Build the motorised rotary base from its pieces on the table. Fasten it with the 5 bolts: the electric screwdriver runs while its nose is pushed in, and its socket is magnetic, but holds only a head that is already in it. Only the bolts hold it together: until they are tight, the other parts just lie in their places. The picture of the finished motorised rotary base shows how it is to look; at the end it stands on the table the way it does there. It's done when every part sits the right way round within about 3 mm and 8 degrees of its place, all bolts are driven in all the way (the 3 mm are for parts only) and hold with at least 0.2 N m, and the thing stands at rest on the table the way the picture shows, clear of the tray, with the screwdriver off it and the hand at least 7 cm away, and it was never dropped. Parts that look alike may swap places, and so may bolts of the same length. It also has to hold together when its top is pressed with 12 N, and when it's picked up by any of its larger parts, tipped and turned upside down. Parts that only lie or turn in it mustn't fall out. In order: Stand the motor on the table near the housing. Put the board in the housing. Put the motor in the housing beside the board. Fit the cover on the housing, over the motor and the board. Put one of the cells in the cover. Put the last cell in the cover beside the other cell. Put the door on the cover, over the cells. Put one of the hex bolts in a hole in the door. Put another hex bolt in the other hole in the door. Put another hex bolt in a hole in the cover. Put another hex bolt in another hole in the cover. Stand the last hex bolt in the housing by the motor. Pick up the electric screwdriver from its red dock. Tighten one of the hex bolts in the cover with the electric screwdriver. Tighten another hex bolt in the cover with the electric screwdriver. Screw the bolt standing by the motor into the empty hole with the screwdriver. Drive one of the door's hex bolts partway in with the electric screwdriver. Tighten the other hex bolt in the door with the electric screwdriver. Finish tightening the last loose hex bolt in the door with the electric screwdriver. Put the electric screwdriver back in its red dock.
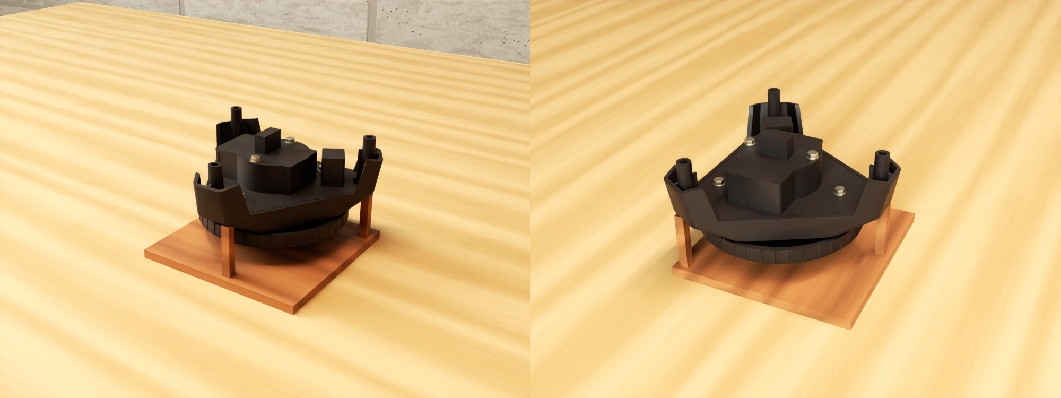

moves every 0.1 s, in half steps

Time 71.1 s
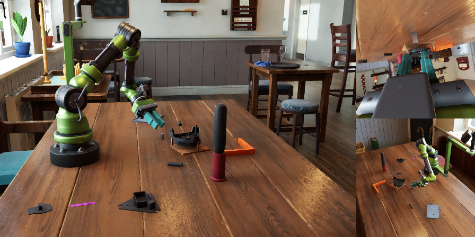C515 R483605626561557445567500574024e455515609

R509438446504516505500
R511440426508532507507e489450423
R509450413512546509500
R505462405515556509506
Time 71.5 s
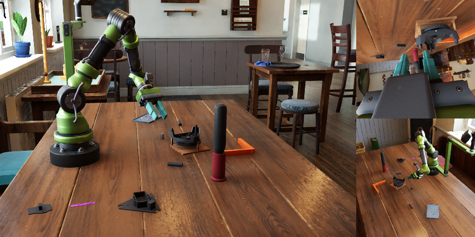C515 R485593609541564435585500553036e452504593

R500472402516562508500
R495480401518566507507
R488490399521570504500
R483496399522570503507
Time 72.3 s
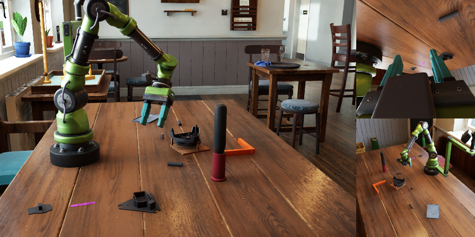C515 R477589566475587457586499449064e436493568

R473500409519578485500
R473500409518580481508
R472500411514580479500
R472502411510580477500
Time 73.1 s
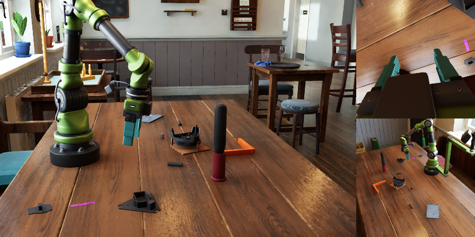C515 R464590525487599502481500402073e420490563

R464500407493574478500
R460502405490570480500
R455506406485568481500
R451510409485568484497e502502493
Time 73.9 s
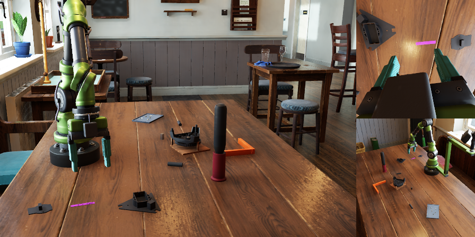C515 R442598488507598483407500463075e421491555

R455556451490524497500e540518454
R464558467497510500500
R482544483e530518464
R492528493
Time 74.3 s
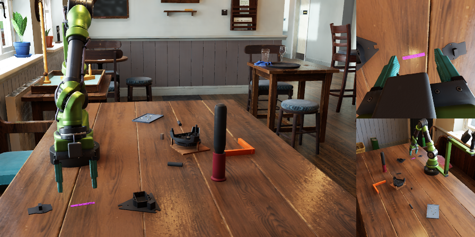C515 R436608481506598480405500470075e429495546

hold
R500504500
hold
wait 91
R501506502504500502500
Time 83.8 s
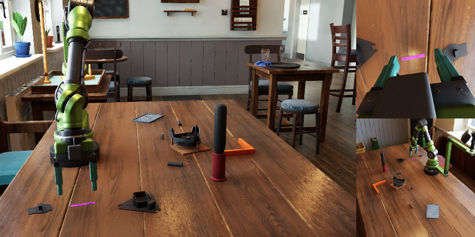C515 R436609481506598480405500470075e430496545

R506522505515500506500
R510538507523498507500e545532460
R510546507525496506500
R509542505520498507500
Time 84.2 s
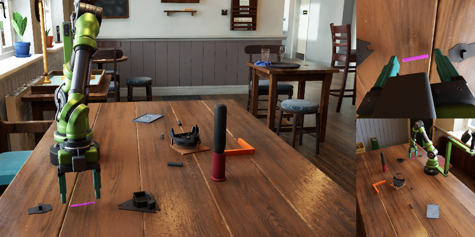C515 R438617482501600495405500468075e437501537

R504528502
R503516500
Re508506497
hold
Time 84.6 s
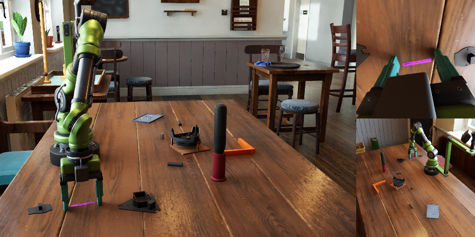C515 R438621483500600499405499468075e440505534

R500502500500500500500
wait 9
R498502501500500500494
hold
hold
hold
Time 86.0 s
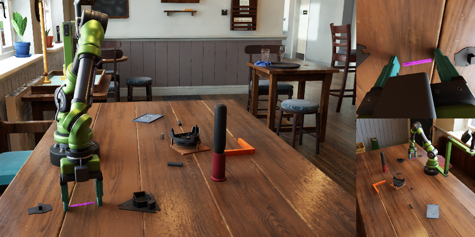C515 R438621483500600500405500468075e441505534

hold
R499502498500500500494
hold
R500502500498500501494
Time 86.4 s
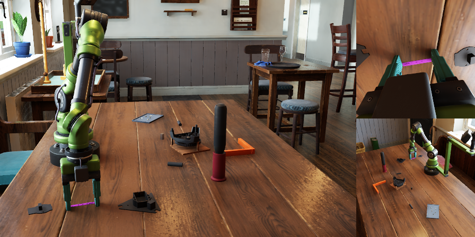C515 R438621483500600500405500468063e441505534

hold
R500502500500500500500
hold
R500502500500500500494
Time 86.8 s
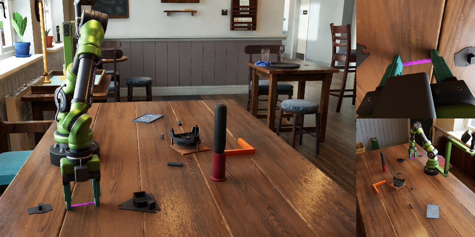C515 R438621483500600500405500468061e441505534

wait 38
R500500500
R500488500
R500474500
R506462501
R512452503
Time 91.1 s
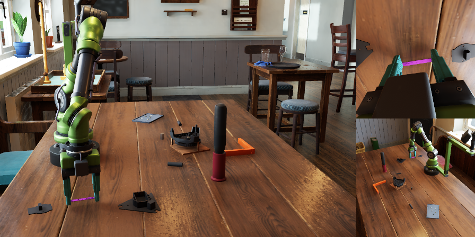C515 R439616483500600499405500468061e439502537

R530438510
R549430518500498500500
R563434527497494500500
R574446534494492499500
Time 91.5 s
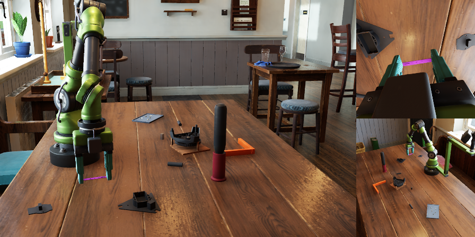C515 R449601487500600498406499466061e437497548

R581462544496492498500
R585474551495492496500
R584484557495492496500
R582490563495492496500
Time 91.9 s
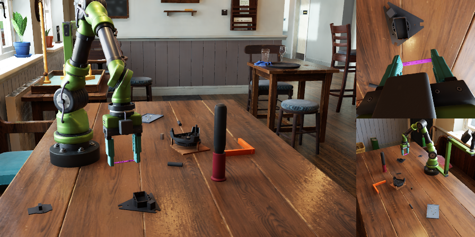C515 R467595497502600494408499461061e435494557

R576496570493492498500
R573498572495492496500
R568500576495492496500
R564500580495490496500
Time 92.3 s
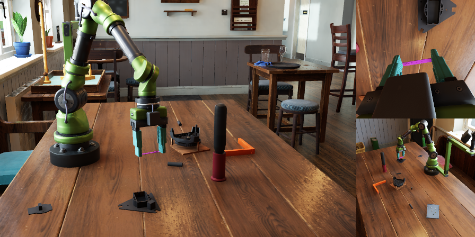C515 R483594513504599489411499455061e435493564

R557500585495490496500
R553500588495492496500
R546500593495492496500
R540498595495492496500
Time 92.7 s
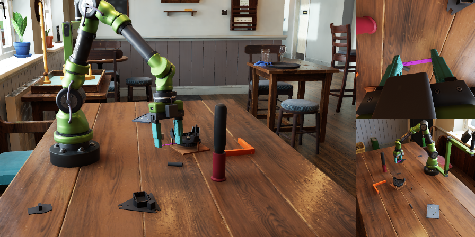C515 R495594533508599485414499449061e434492570

R534500597495490496500
R527500598495490496500
R520500598496492495500
R515500599496492495500
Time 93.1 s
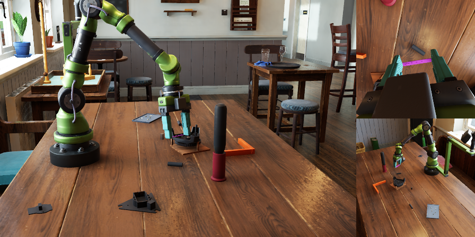C515 R501594555512598481418499443061e433492575

R510500601495492496500
R502500602495492496500
R495502602495490496500
R490502601495490496500
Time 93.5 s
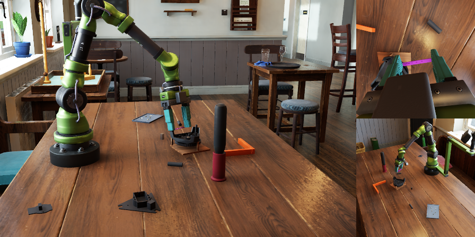C515 R502594577516596478422499438061e431492581

R485502599496492495500
R480502599496492495500
R474506598496492495500
R467512596496492495500
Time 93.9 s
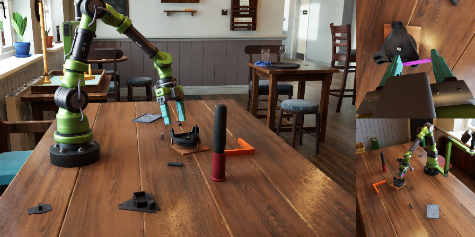C515 R497595599521595476426499433061e430493587

R463518589495492496500
R460526586495490496500
R458542580496492495500
R458552570498494497500
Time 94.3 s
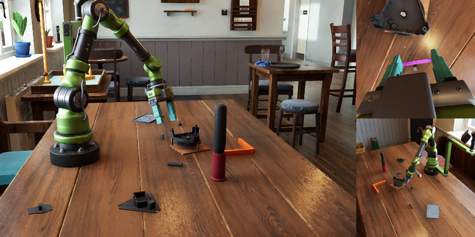C515 R489601618526593473430499429061e430496596

R465558552499496498500
R477556535
R489542519
R496524508
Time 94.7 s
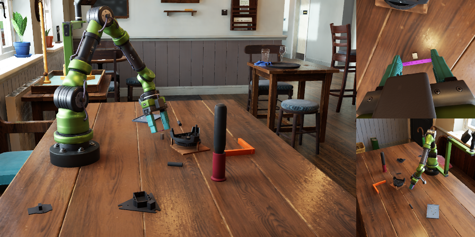C515 R483613626527592473431499428061e432501606

R498510501
hold
hold
hold
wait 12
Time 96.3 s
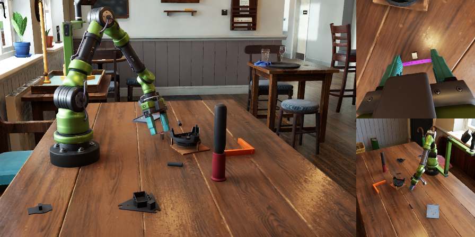C515 R483614627527593473431499428061e432501607

R500500500499500498500e505500496
R500502500494500492500
R500502500485500484500e497510520
R500506500476500475500e497520535
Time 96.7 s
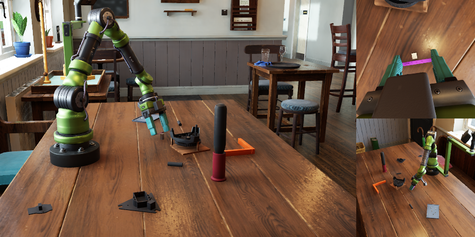C515 R483614626532589468431499427061e432502609

R500506500471500469500e494530548
R500506500469500466500e494538555
R500504500469500466500e499542554
R500506500471500469500e499546551
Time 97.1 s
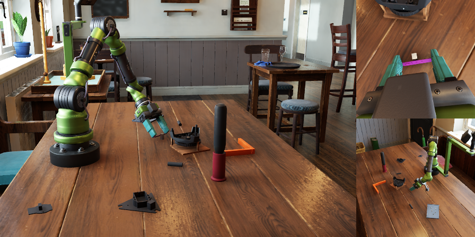C515 R483616626552569450431500428061e431510620

R500506503476500475500e500544546
R500506500486500485500
R502506499494498495500e509514508
R502506499
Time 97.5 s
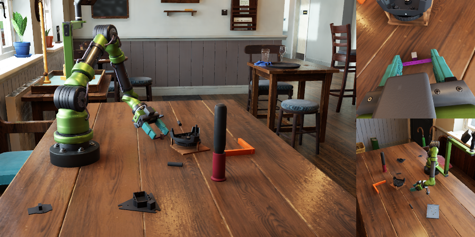C515 R483617626560556443431499427061e432516626

R502504499e515502496
hold
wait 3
R500500500500500500514
R500500500500500500511
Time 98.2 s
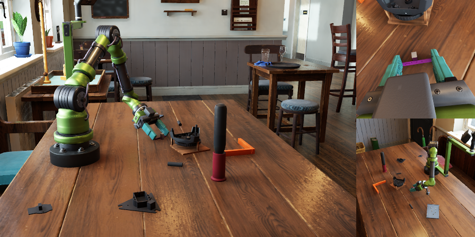C515 R483618626560556443431499427061e434517626

hold
hold
hold
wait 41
R500498500
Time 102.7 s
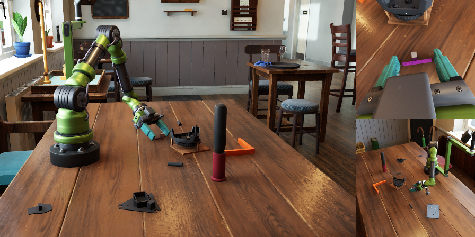C515 R483618626560556443431499427072e434517626

R495490504
R490480507e501488489
R490472507e507482480
R492464503501504502494e512478473
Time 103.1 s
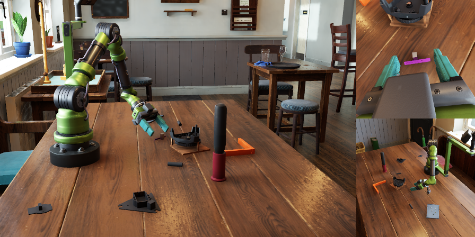C515 R482613627560556443431499427072e434514623

R494452499506516505500e521470459
R498446497514530512478
R498460494523548517500
R495478494533562520482
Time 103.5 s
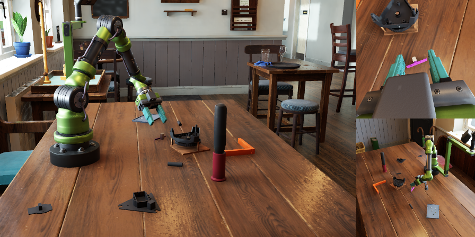C515 R481603627536569438414500450043e438508613

R495490494539568518500
R496496495541570514484
R496500495543570507500
R496500495544568502497
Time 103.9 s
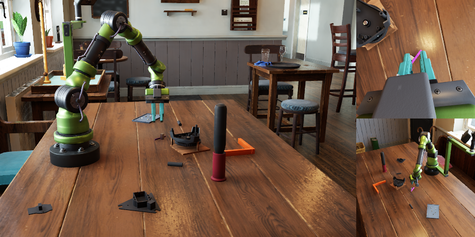C515 R480602626500589455400500501017e444504603

R495500494543568497500
R495502494543568490500
R495510494541568484500
R495518494537566482500
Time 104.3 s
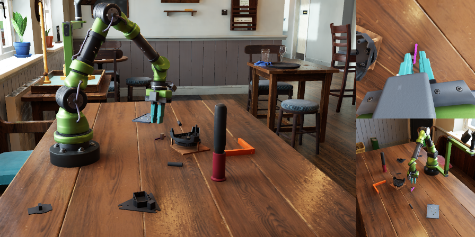C515 R479604625493599488414500551017e440498591

R496534495528552484500e488488471
R498548497517534487500
R499542498508516494500
R500524500
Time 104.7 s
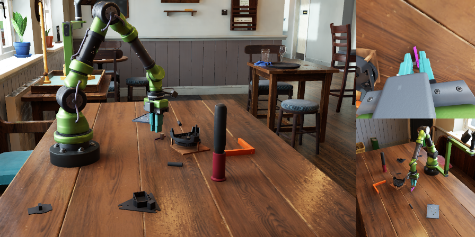C515 R479612624499600500427499569017e440497588

R500510500
hold
hold
R500500500
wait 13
R500506500
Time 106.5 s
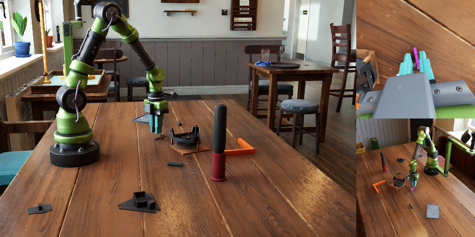C515 R479613624499600500427499568017e441497589

R500518500
R498524501
R498526501e507508520
R500522500
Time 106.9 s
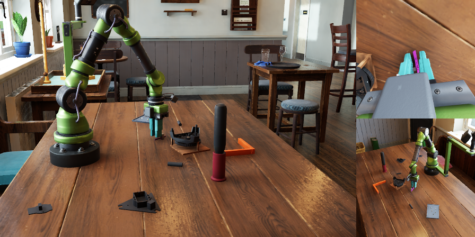C515 R478617625499600500427499568017e443499591

R500516500500502500500
R500508500
hold
hold
hold
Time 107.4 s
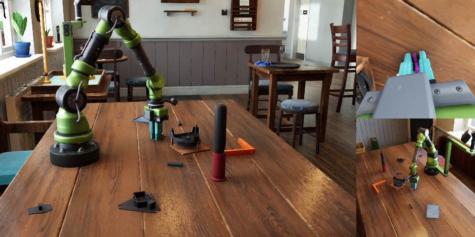C515 R478619625499600500428499569017e444500593

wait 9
R500500500500500500493
hold
R500500500500500500493
R500500500500500500496
hold
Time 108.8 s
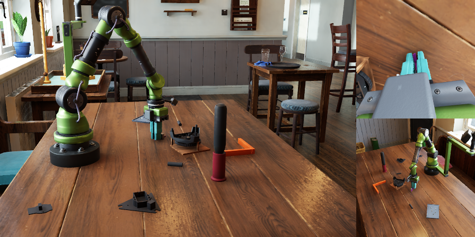C515 R478619625499600500428499569010e444500593

hold
R500500500500500500497
hold
R500500500500500500497
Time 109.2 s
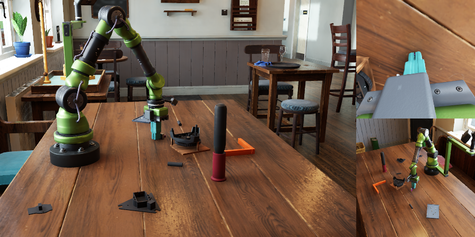C515 R478619625499600500428499569001e444500593

hold
hold
hold
hold
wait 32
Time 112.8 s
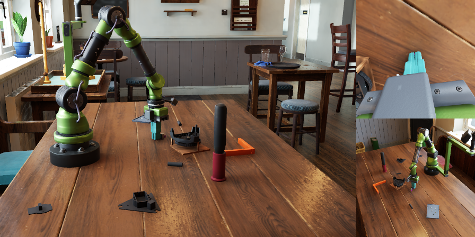C515 R478619625499600500428499569001e444500593

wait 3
R500496500e491498505
R500488500
R500480500
R500470500e475488494
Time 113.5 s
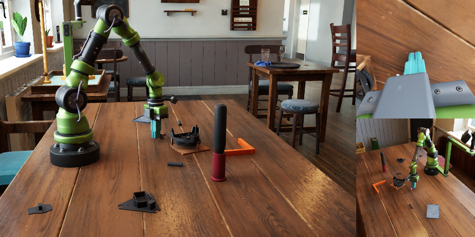C515 R478617625499600500428499569001e442499593

R503458498
R506442495
R517434487498506501500
R535438476495516504500
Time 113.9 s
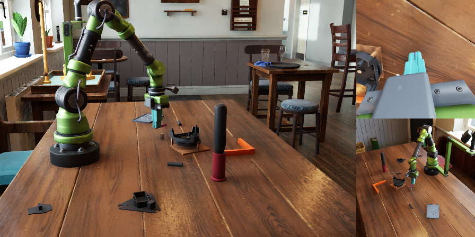C515 R480605623499600500429500570001e435495588

R552454463495524506500
R565476450493530508500
R567494446493532510500
R561502451495530509500
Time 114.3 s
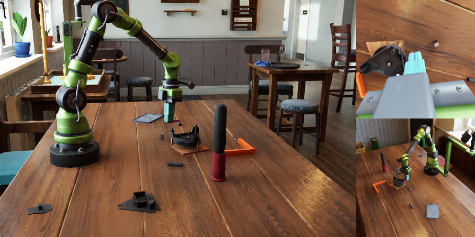C515 R493599613492600496445499584001e440496587

R546502462495524506500
R530500477497512502500
R516500488498504501500
hold
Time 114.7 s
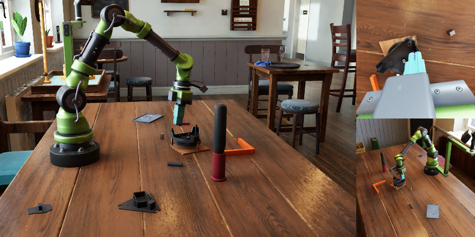C515 R501599607488599495455500589001e446499588

hold
hold
hold
hold
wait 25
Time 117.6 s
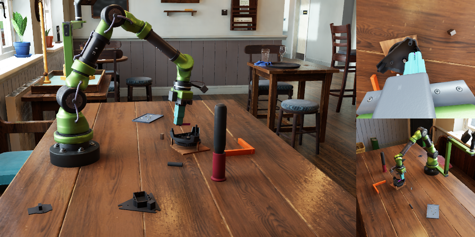C515 R501599607488599494455500589001e446499588

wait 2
R500504500
R501510502
R501520502
R501528502
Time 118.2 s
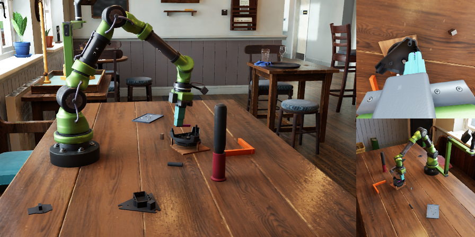C515 R501601607488599494455500589001e447500589

R500530500
R500524500
R502516499
R500508500
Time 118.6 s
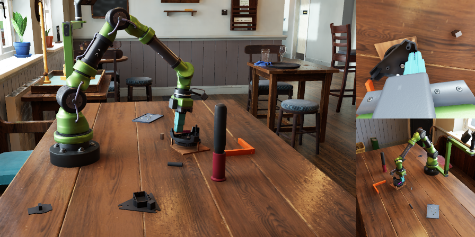C515 R501607607488599494455500589001e449502590

hold
hold
hold
hold
hold
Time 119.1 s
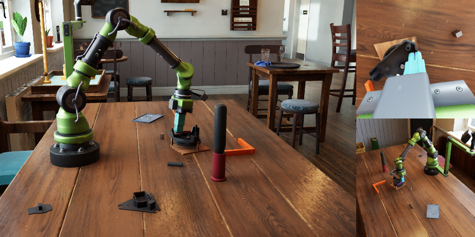C515 R501607607488599494455500589001e450502590

hold
hold
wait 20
R500504500
R500506500
